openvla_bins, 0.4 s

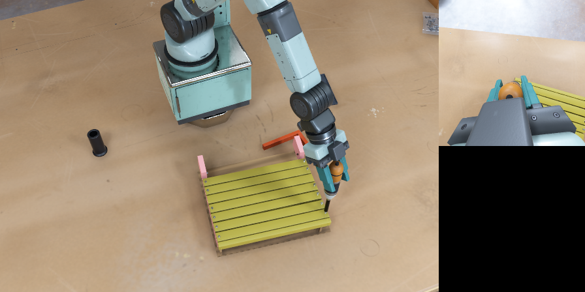R 283 84 1176, 35 84 42, -79 50 -35, 39. Camera 1219, -5 -62 -78

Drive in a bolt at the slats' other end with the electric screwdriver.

128 134 136 128 128 128 80
